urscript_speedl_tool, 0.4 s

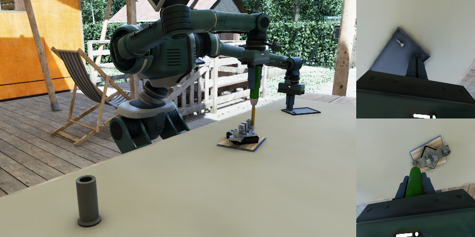R 264 188 1122, 0 100 -2, -67 -1 -74, 32. L 526 364 1497, 0 100 1, -71 0 71, 3. Base. Camera 379, 0 26 96, 100 1 0

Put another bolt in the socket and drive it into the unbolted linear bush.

speedl(in_tool([0.000, 0.001, 0.007, 0.00, 0.00, 0.00]), a=5) # right
rq_move(255) # right
speedl(in_tool([0.000, 0.000, 0.000, 0.00, 0.00, 0.00]), a=5) # left
rq_move(255) # left
set_base([0.000, 0.000, 0.000])
